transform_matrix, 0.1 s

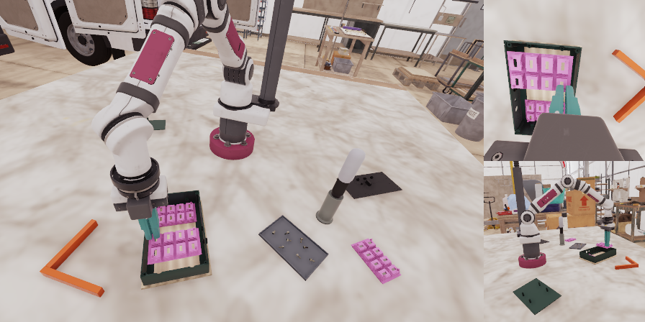R 474 -42 849, -1 0 -100, 46 -89 -1, 3. Camera 697 155 1258, -78 -12 -62, -23 97 10
matrix: 0.890 0.456 -0.010 0.474 0.456 -0.890 0.001 -0.042 -0.009 -0.006 -1.000 0.849; gripper: 0.003

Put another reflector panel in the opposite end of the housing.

matrix: 0.894 0.448 -0.010 0.473 0.448 -0.894 0.001 -0.041 -0.009 -0.006 -1.000 0.830; gripper: 0.000
